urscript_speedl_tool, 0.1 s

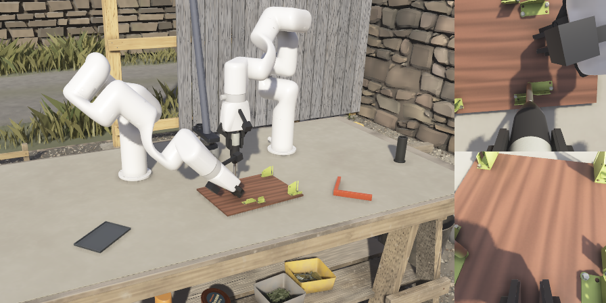R 36 729 1523, 54 71 46, 64 0 -77, 16. L 31 583 1613, 0 100 -1, -91 0 -42, 34. Camera 765, 0 36 93, 100 -1 0

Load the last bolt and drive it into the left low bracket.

speedl(in_tool([0.000, 0.000, 0.000, 0.00, 0.00, 0.00]), a=5) # right
rq_move(209) # right
speedl(in_tool([0.001, -0.003, 0.014, 0.00, 0.00, 0.00]), a=5) # left
rq_move(198) # left
